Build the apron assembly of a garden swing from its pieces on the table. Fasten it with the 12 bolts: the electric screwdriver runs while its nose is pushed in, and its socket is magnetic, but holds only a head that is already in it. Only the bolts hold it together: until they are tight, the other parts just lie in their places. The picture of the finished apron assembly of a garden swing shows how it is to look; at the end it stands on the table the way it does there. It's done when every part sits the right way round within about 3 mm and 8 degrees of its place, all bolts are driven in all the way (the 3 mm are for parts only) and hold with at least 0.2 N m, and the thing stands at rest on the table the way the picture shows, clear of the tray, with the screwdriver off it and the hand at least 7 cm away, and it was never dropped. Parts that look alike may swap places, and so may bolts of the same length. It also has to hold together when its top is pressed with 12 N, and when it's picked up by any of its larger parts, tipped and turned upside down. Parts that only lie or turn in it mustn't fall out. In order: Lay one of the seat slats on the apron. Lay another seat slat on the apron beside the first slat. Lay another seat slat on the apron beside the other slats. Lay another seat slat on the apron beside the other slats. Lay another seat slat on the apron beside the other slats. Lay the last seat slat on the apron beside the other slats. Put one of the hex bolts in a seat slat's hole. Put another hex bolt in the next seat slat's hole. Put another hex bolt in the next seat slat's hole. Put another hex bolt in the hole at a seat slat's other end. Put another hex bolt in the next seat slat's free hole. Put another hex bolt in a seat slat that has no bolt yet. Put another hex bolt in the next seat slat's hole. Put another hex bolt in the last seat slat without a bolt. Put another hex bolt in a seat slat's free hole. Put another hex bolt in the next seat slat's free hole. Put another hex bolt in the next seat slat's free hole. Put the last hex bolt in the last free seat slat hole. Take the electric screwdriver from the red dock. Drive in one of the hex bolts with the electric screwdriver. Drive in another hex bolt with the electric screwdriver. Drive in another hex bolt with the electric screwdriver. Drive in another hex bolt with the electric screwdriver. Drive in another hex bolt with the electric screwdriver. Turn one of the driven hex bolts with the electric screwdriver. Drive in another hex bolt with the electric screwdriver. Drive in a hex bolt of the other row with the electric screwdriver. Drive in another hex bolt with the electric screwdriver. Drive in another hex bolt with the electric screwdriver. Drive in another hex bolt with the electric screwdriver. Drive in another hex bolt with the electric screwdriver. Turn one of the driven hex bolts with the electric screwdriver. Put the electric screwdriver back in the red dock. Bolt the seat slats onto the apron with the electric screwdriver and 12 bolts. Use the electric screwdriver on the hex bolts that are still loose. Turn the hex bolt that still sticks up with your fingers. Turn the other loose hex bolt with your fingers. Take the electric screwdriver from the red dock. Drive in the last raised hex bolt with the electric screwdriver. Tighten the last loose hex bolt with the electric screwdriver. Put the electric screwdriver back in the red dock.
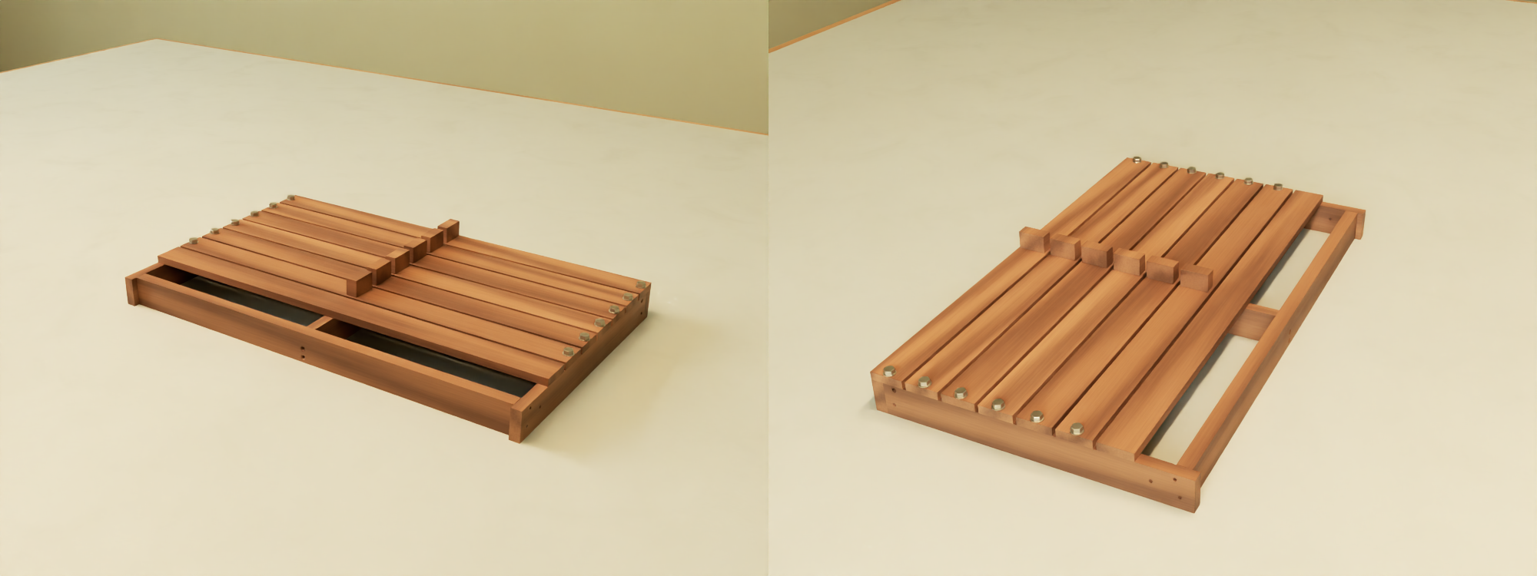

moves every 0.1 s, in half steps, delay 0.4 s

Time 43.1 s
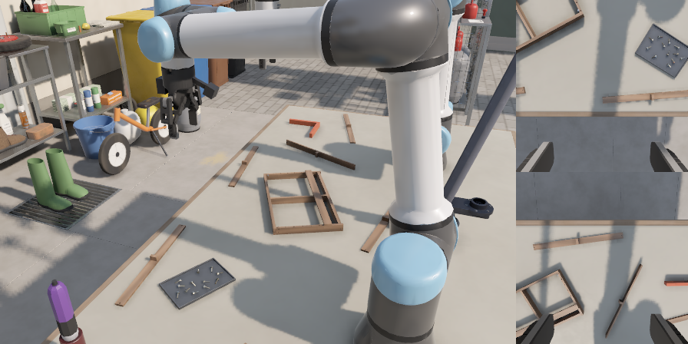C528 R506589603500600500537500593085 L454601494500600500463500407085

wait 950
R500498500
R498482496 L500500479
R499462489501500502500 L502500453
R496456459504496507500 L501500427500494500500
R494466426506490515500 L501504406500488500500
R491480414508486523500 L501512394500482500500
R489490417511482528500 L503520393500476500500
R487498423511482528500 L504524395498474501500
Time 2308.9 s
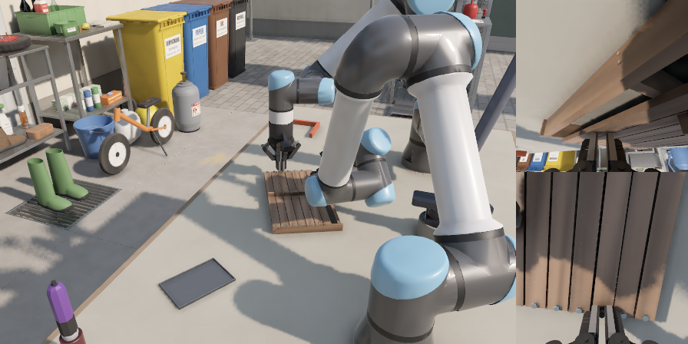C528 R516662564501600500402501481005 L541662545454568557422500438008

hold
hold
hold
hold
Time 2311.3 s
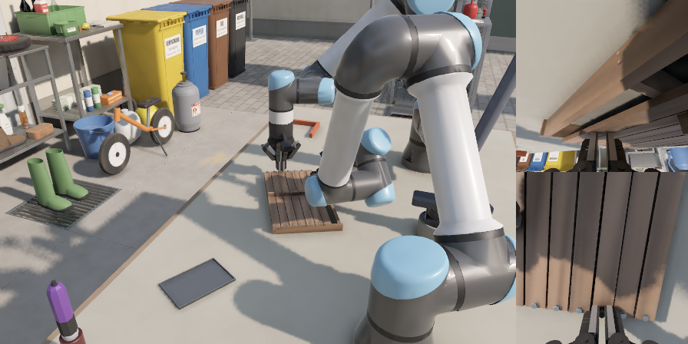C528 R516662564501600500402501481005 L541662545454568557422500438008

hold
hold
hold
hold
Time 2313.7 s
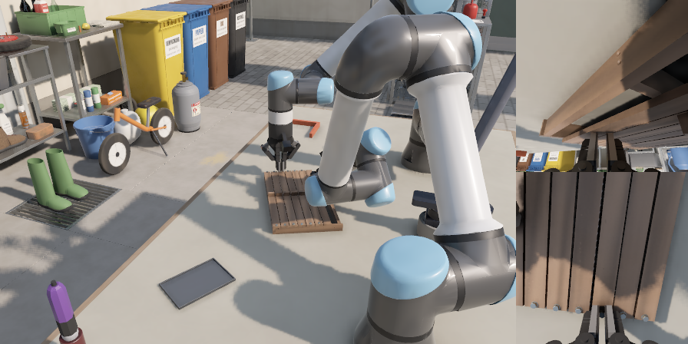C528 R516662564502600500402502481005 L541662545454568557422500438008

hold
hold
hold
hold
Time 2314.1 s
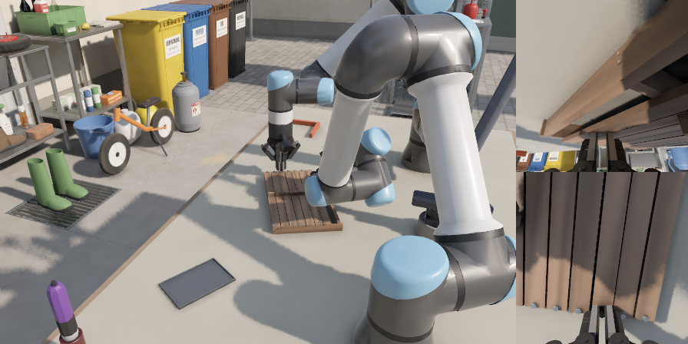C528 R516662564502600500402502481005 L541662545454568557422500438008

hold
hold
hold
hold
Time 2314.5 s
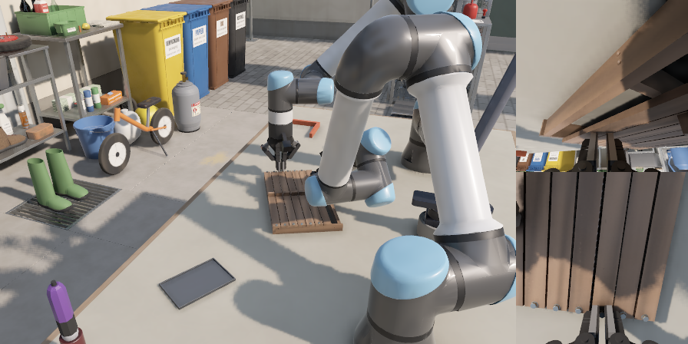C528 R516662564502600500402502481005 L541662545454568557422500438008

hold
hold
hold
hold
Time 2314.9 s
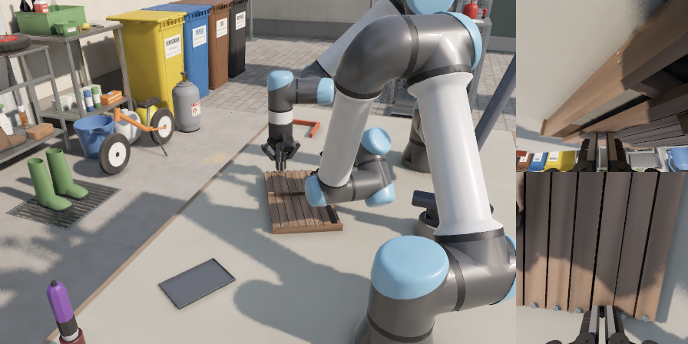C528 R516662564502600500402502481005 L541662545454568557422500438008

hold
hold
hold
hold
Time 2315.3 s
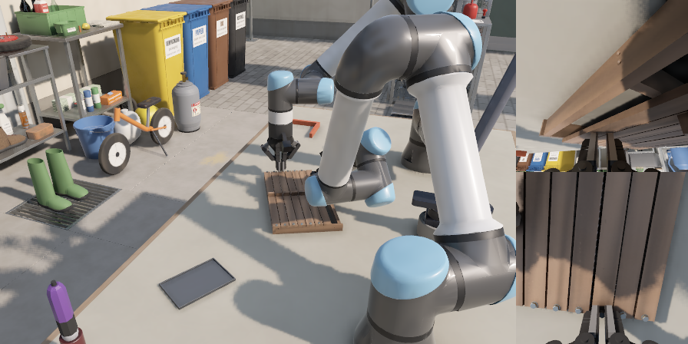C528 R516662564502600500402502481005 L541662545454568557422500438008

hold
hold
hold
hold
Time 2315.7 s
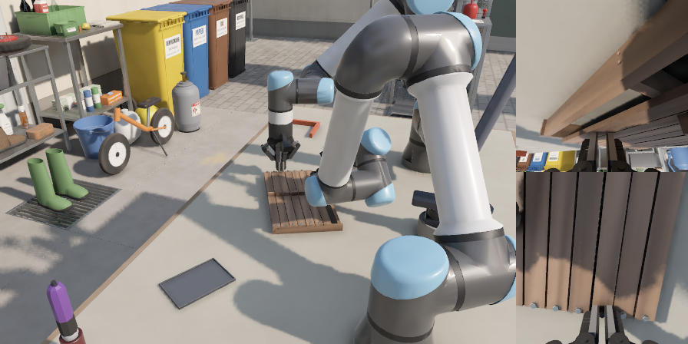C528 R516662564502600500402502481005 L541662545454568557422500438008

hold
hold
hold
hold
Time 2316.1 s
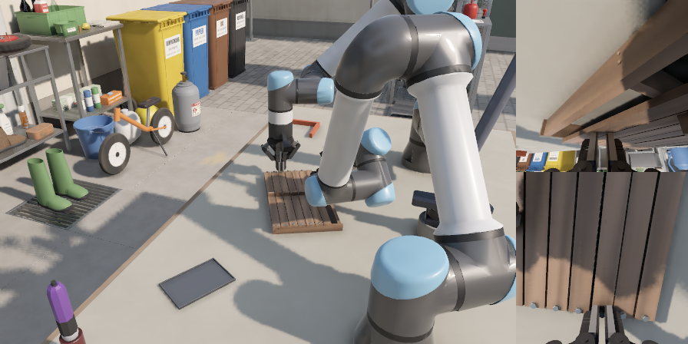C528 R516662564502600500402502481005 L541662545454568557422500438008

hold
hold
R496502500
hold
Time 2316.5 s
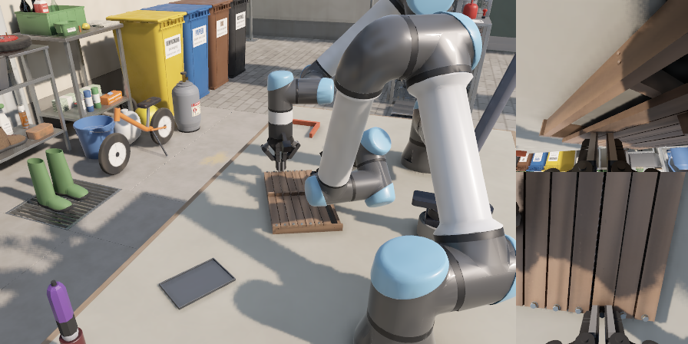C528 R516662564502600500402502481005 L541662545454568557422500438008

R496504500
hold
hold
hold
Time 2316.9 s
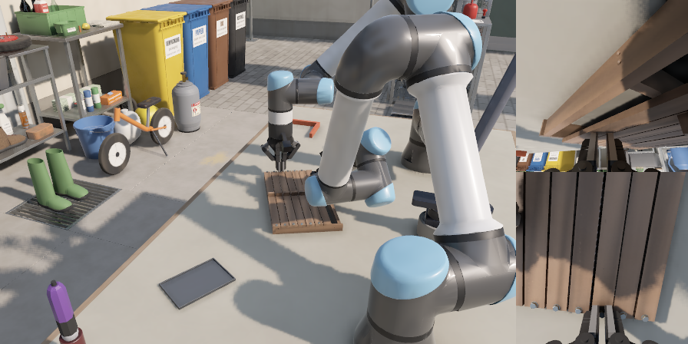C528 R516662564502600500402502481005 L541662545454568557422500438008

hold
hold
hold
hold
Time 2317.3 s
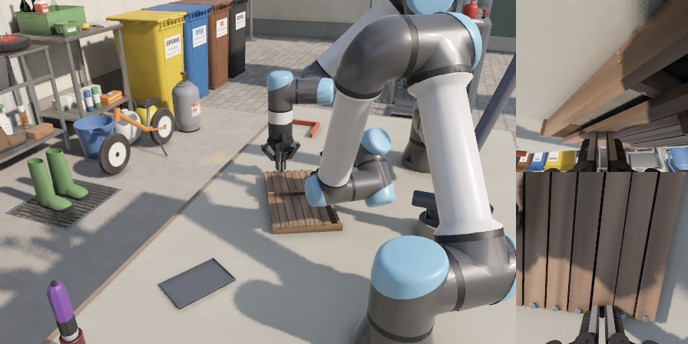C528 R516662564502600500402502481005 L541662545454568557422500438008

hold
hold
hold
hold
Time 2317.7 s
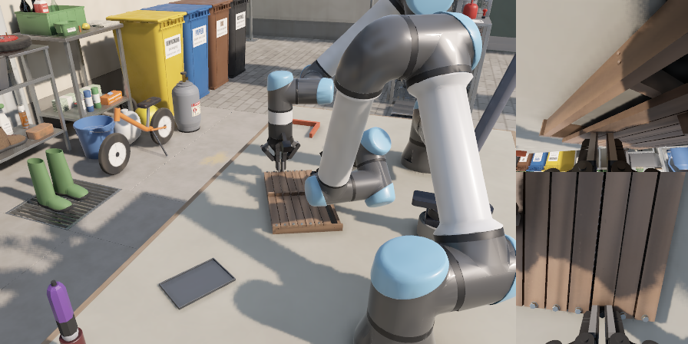C528 R516662564502600500402502481005 L541662545454568557422500438008

hold
hold
hold
hold
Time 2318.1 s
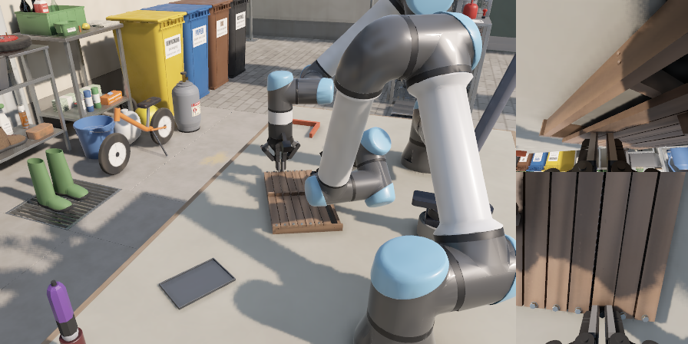C528 R516662564502600500402502481005 L541662545454568557422500438008

hold
hold
hold
hold
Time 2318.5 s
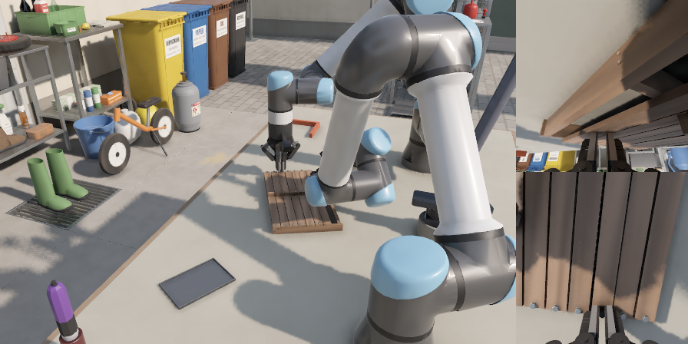C528 R516662564502600500402502481005 L541662545454568557422500438008

hold
hold
hold
hold
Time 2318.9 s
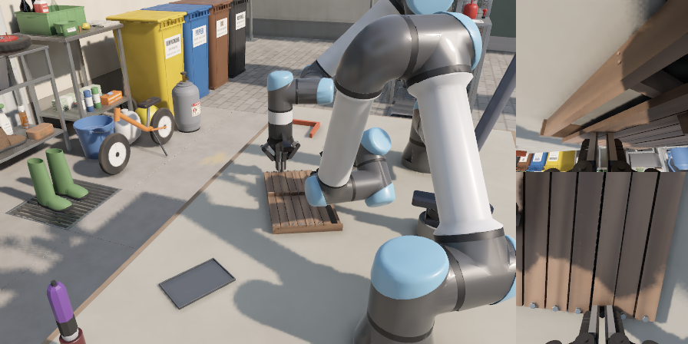C528 R516662564502600500402502481005 L541662545454568557422500438008

hold
hold
hold
hold
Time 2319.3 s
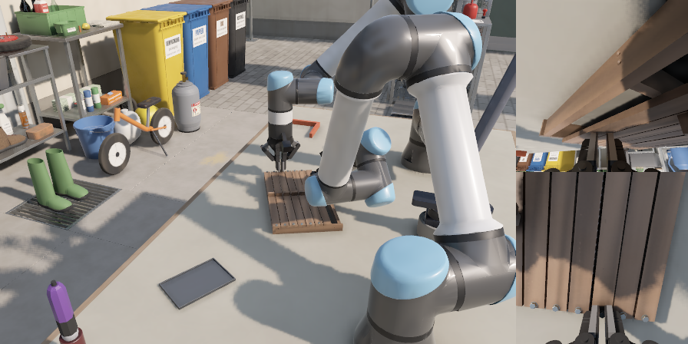C528 R516662564502600500402502481005 L541662545454568557422500438008

hold
hold
hold
hold
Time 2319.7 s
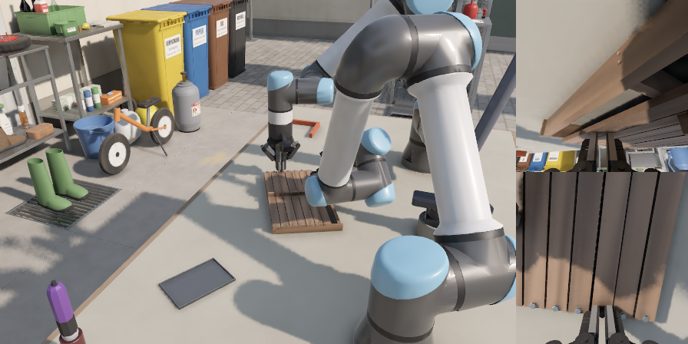C528 R516662564502600500402502481005 L541662545454568557422500438008

hold
hold
hold
hold
